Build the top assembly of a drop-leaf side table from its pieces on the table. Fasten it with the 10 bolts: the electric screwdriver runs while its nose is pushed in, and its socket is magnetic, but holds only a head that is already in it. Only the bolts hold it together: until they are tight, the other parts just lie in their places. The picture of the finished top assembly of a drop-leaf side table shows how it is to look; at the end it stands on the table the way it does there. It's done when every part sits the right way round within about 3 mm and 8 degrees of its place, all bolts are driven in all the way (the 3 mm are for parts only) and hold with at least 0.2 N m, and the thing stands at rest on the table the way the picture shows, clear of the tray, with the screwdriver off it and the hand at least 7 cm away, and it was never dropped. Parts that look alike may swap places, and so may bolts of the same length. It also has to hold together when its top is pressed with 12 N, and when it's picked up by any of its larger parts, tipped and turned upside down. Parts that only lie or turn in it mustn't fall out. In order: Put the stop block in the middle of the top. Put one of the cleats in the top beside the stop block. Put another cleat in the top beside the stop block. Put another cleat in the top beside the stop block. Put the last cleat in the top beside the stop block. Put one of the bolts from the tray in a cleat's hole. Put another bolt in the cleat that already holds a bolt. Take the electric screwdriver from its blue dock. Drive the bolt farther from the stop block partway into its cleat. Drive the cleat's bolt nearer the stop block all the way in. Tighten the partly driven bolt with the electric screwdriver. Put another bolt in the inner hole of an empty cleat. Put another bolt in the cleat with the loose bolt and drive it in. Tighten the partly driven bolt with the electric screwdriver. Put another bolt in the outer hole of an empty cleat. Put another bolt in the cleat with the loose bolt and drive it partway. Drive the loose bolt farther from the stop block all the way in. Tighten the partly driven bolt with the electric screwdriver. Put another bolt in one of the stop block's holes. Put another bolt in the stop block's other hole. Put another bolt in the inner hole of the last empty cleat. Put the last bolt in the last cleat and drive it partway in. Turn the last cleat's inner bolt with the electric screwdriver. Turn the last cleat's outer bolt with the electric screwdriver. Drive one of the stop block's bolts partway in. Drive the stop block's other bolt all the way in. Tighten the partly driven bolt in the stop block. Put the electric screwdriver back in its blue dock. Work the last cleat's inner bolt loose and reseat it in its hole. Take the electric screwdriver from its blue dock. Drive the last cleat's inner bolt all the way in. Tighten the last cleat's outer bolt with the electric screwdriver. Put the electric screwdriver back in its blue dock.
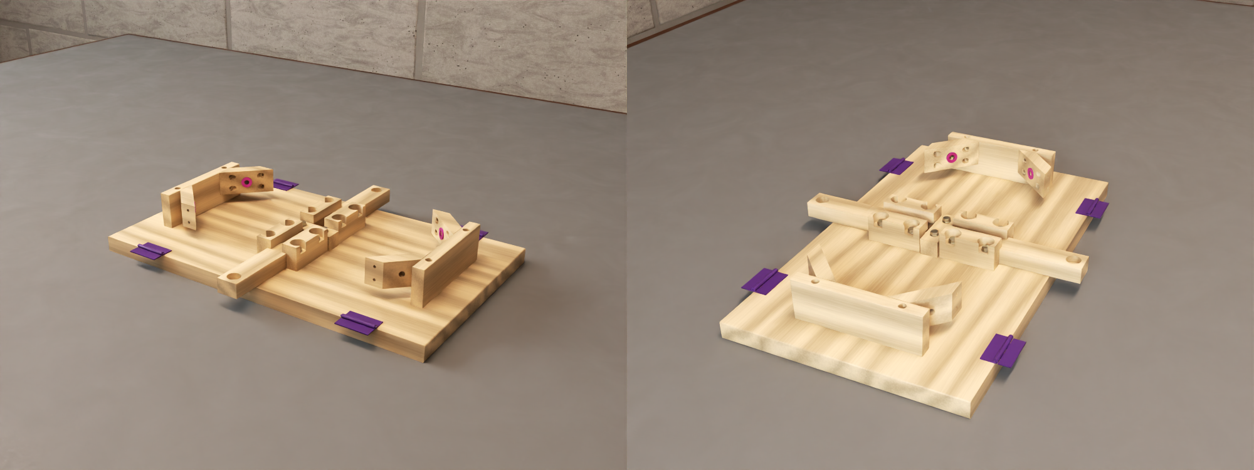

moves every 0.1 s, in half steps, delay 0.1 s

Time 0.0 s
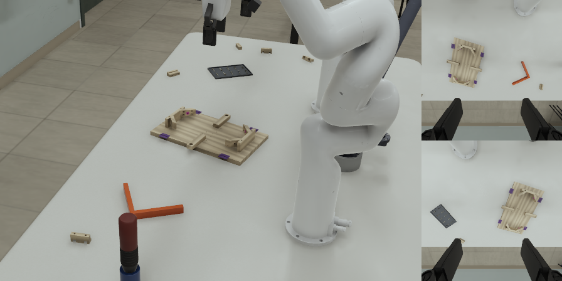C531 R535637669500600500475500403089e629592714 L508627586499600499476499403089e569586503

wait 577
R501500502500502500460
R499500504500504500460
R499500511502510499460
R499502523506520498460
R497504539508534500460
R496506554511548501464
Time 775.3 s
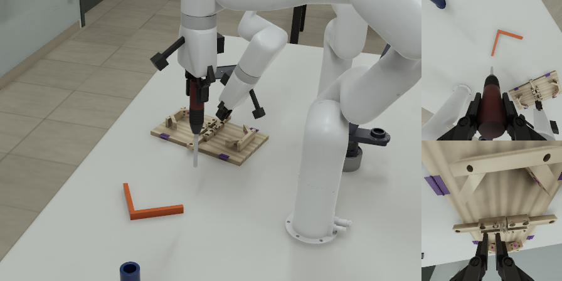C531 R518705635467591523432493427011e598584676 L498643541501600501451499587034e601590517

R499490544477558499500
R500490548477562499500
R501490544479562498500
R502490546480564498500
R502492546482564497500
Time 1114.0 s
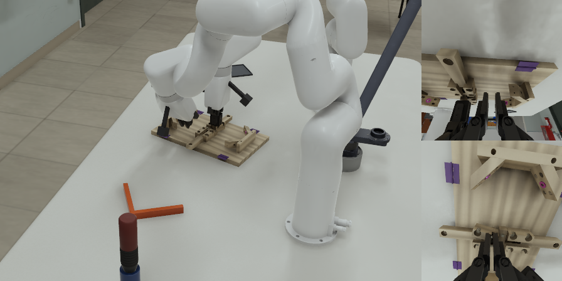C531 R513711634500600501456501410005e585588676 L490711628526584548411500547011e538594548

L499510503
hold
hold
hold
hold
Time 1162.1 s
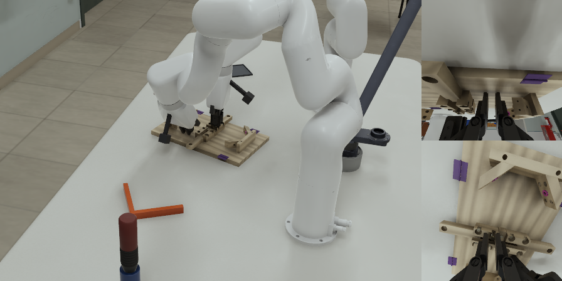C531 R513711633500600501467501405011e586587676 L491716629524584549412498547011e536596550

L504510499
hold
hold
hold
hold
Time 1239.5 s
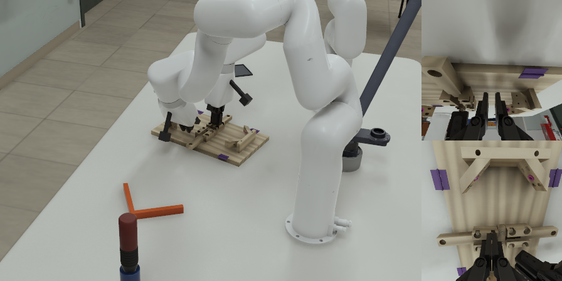C531 R513711635496600493444491417014e588586678 L491714629524583550412497547011e537595549

R499492496507500496500
R499488496510500493500
R497486497508500493500
R501490496507500496500
hold
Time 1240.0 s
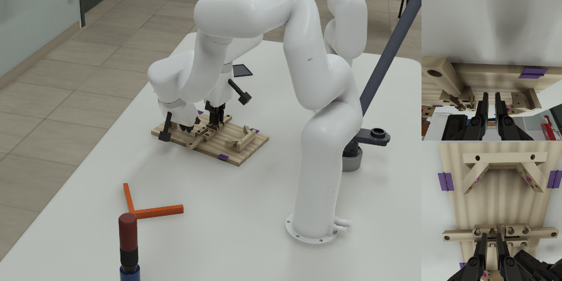C531 R513709634500600499444500417015e587587677 L491714629524583550412497547011e537595549

hold
R499500503
hold
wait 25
L500498500
L500494500
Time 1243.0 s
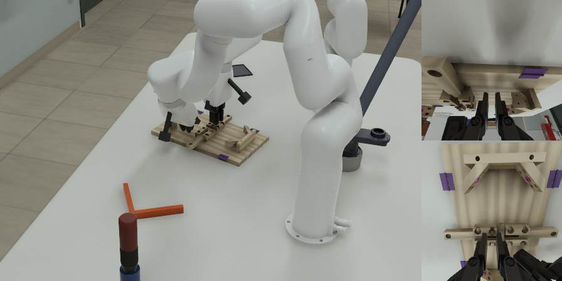C531 R513709634500600500444500417015e587587677 L491714629524583550412497547011e537595549

L500486500
L500472500
L499462503500502500500
L494462508498508501500
L492466515496518501500
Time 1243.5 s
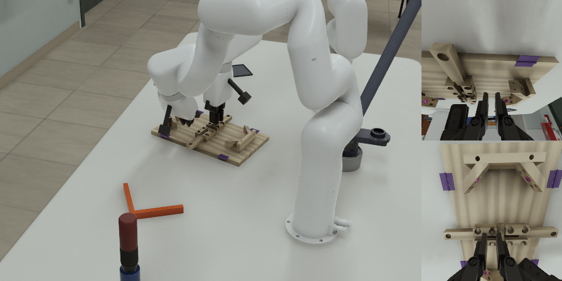C531 R513709634500600500444500417015e587587677 L490706630525584548413497550011e540593547

L485466526495534504500
L479466534493546504500
L473466540494558502500
L470466545496566499500
L468470546497568497500
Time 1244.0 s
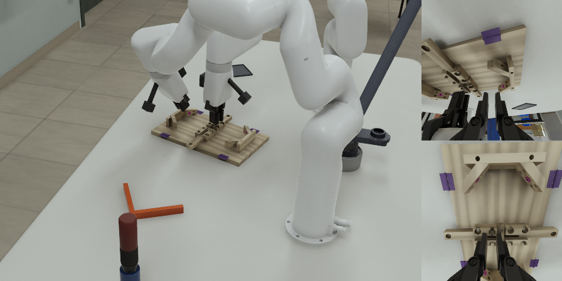C531 R513709634500600500444500417015e587587677 L484698640542586528446498584011e532600554

L472476544500564494500
L480488536501550491500
L485502526502536493500
L498518520503522495500
L510530512501510497500
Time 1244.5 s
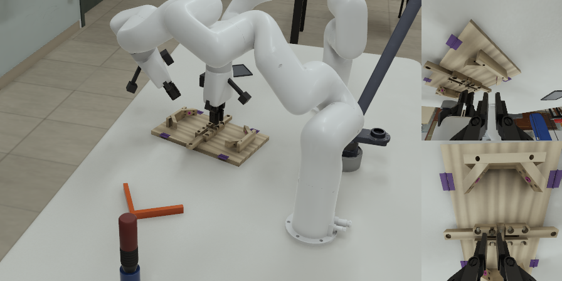C531 R513709634500600500444500417015e587587677 L480696647553584513477499597011e520619565

L511536503499504498500
L511532503
L507524502
L505514503
hold
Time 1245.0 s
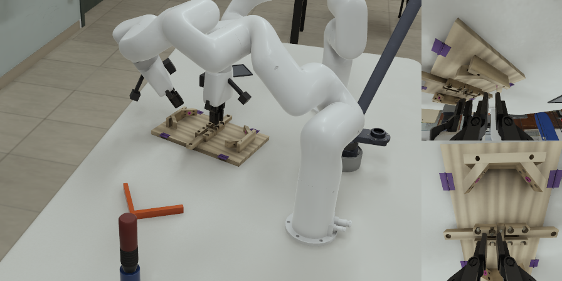C531 R513709634500600500444500417015e587587677 L483704648554583512479500598011e519621566

hold
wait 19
L500502500
hold
L501506502
L503512503
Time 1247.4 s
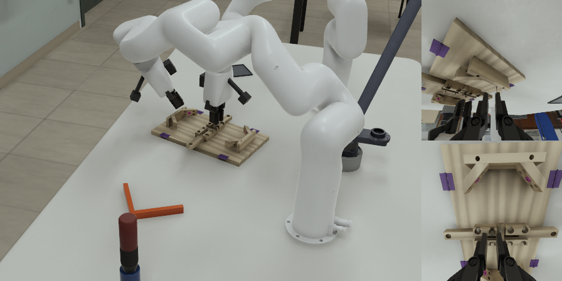C531 R513709634500600500444500417015e587587677 L483704648554584512479499598011e519621566

L503516503500498500500
L503516503
L503514501
L503510501
L502506499
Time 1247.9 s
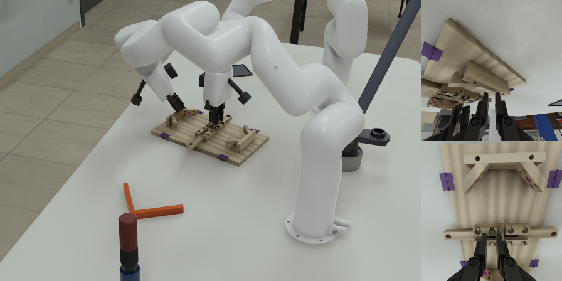C531 R513709634500600500444500417015e587587677 L484708648554583512478500598011e519622567

L500504500
L502506499
L501508497
L501508497
L501510497
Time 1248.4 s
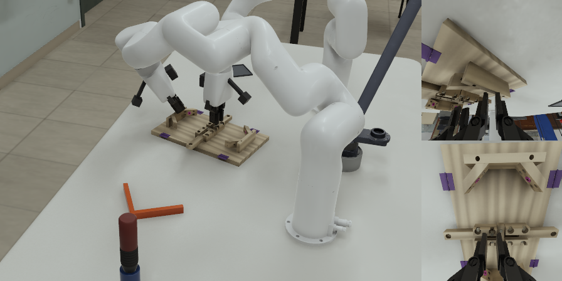C531 R513709634500600500444500417015e587587677 L484708649553584513478499598011e519622566

L501512496
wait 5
L503514495
hold
L503516495
L503518495
L504520492
L504522492
hold
hold
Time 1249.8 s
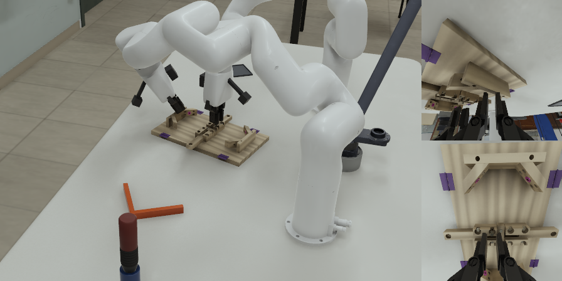C531 R513709634500600500444500417015e587587677 L484708648553584513478498598011e519622566

L504524492
hold
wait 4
L504526492
L506530492
L505532490
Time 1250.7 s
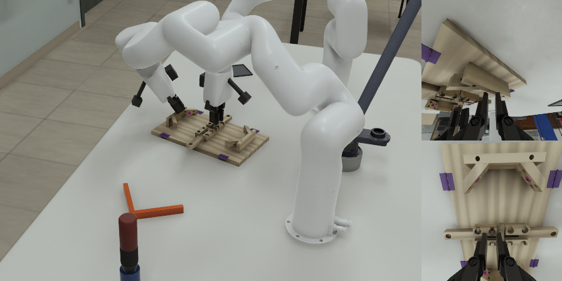C531 R513709634500600500444500417015e587587677 L484708648553584514478498598012e519621566

L507534489
hold
hold
hold
hold
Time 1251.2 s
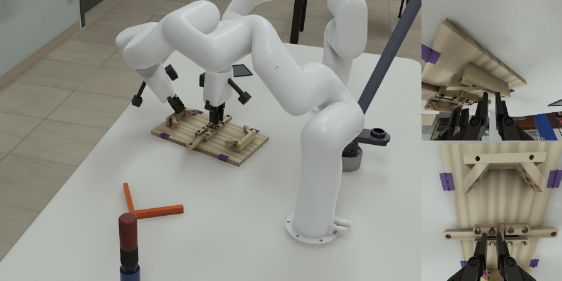C531 R513709634500600500444500417015e587587677 L484708648553584514478498598012e519621566

hold
hold
hold
R499500498500504500500
R499500498500514500500
R500502500500526500500
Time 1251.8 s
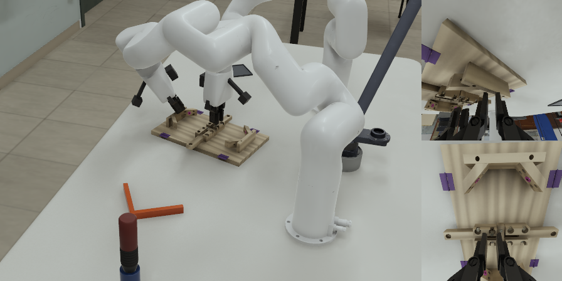C531 R513709633500600500441500419015e587587677 L484708648553584514478498598012e519621566

R501502502500534500500
R500502500500536500500
R499500498500538500500
R500502500500540500500
R501502502499540498500
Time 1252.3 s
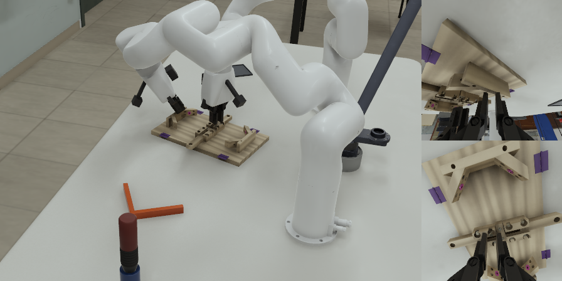C531 R513709633500600500418500443015e587587676 L484708648553584514478498598012e519621566

R501502502499540498500
R500500500500540500500
R501500497502540499500
R500500500502540499500
R498502501500538500500
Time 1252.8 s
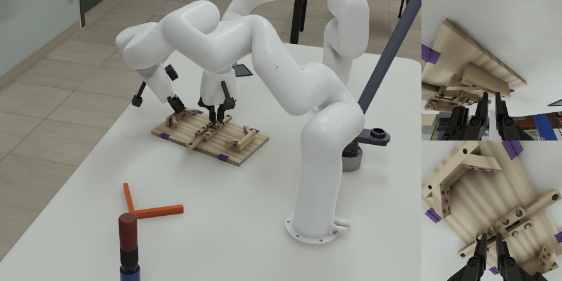C531 R513709634501600500403501476015e587587676 L484708648553584514478498598012e519621566

R498502501500538500500
R501502497500540500500
R499500498500540500500
R500500500500540500500
R499502503500540500500
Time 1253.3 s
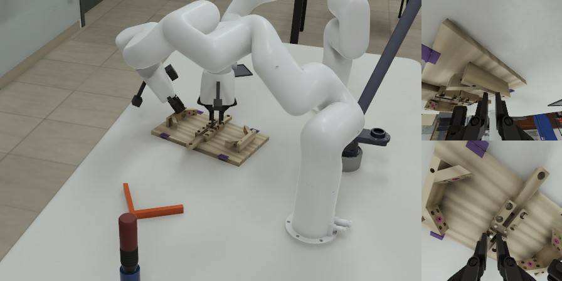C531 R513709633501600500400501508015e587587676 L484708648553584514478498598012e519621566

R500502500500540500500
R502504499500538500500
R501502497500540500500
R500502500500538500500
R498500501500534500500
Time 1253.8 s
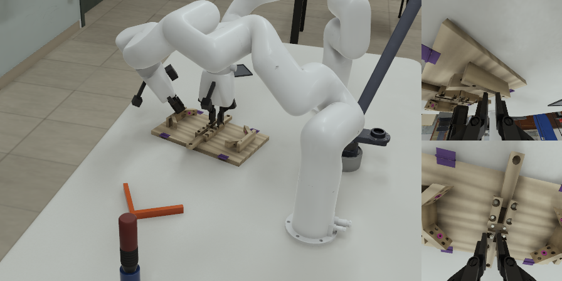C531 R513710633500600500410501543015e587587675 L484708648553584514478498598012e519621566

R500502500500524500500
R500502500500514500500
R500502500500506500500
R502500499
hold
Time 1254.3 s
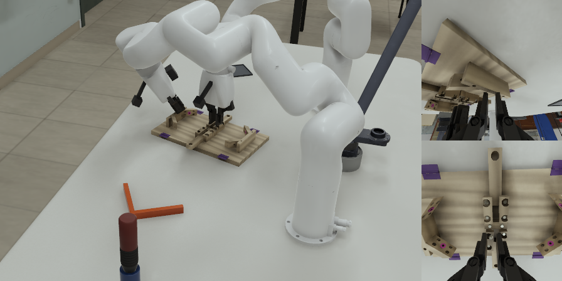C531 R513710634500600500418500557015e587587675 L484708648553584514478498598012e519621566

hold
hold
hold
hold
hold
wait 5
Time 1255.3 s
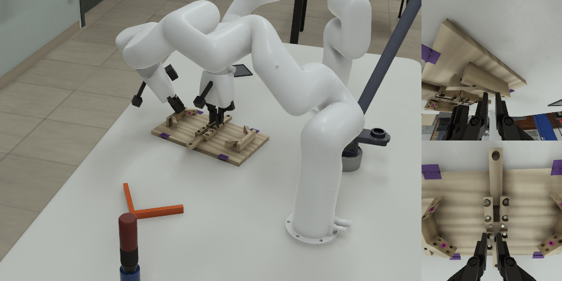C531 R513710633500600500418500557015e587587675 L484708648553584514478498598012e519621566

hold
hold
hold
hold
hold
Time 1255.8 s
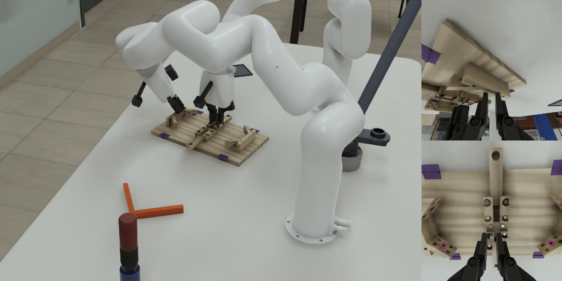C531 R513710633500600500418500557015e587587675 L484708648553584514478498598012e519621566

hold
hold
hold
hold
hold
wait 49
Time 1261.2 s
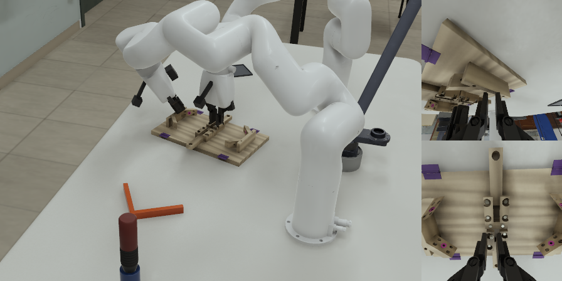C531 R513710633500600500418500557015e587587675 L484708648553584514478498598012e519621566

hold
hold
hold
hold
hold
hold
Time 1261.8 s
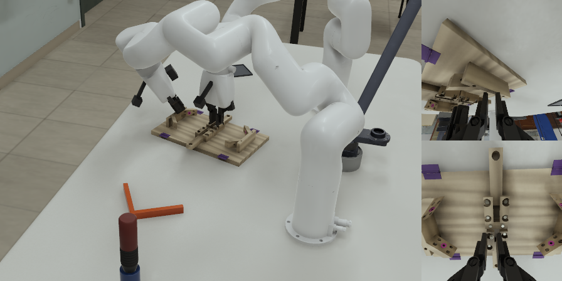C531 R513710633500600500418500557015e587587675 L484708648553584514478498598012e519621566

hold
hold
hold
hold
hold
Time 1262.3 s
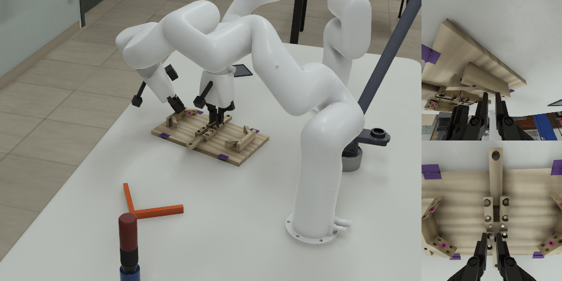C531 R513710633500600500418500557015e587587675 L484708648553584514478498598012e519621566

hold
hold
hold
hold
hold
hold
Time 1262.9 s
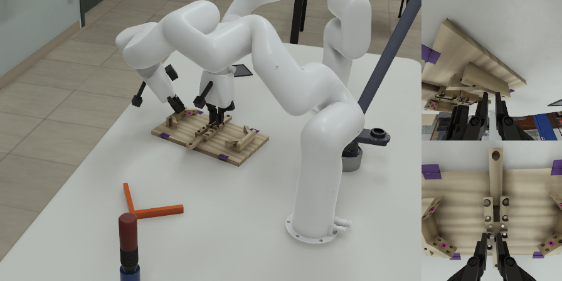C531 R513710633500600500418500557015e587587675 L484708648553584514478498598012e519621566

hold
hold
hold
hold
hold
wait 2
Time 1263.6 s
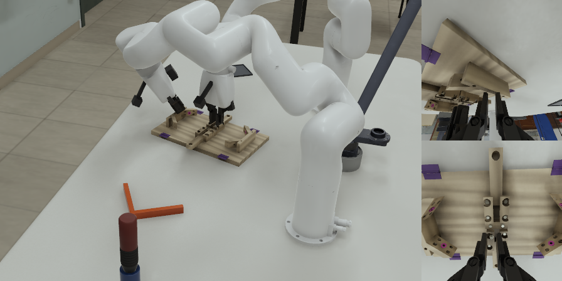C531 R513710633500600500418500557015e587587675 L484708648553584514478498598012e519621566

hold
hold
hold
hold
hold
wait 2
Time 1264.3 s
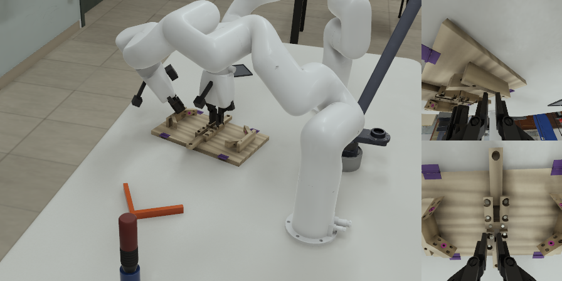C531 R513710633500600500418500557015e587587675 L484708648553584514478498598012e519621566

hold
hold
hold
hold
hold
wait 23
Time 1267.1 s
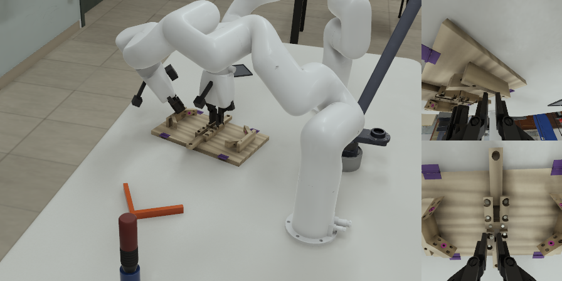C531 R513710633500600500418500557015e587587675 L484708648553584514478498598012e519621566

hold
hold
hold
hold
hold
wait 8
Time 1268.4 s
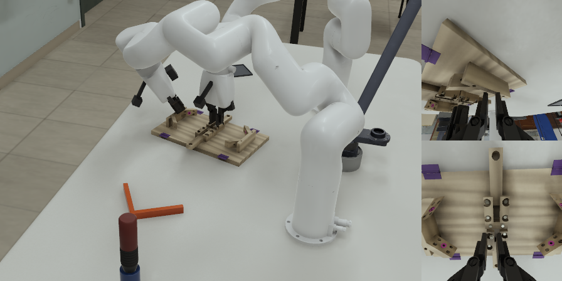C531 R513710633500600500418500557015e587587675 L484708648553584514478498598012e519621566

hold
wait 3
R500502500
hold
R500506500
R500506500
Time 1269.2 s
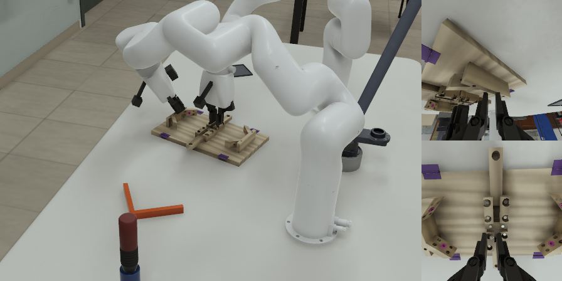C531 R513710633500600500418500557015e587587675 L484708648553584514478498598012e519621566

R502508499
R500506500
R500508500
R499506498
R499504498
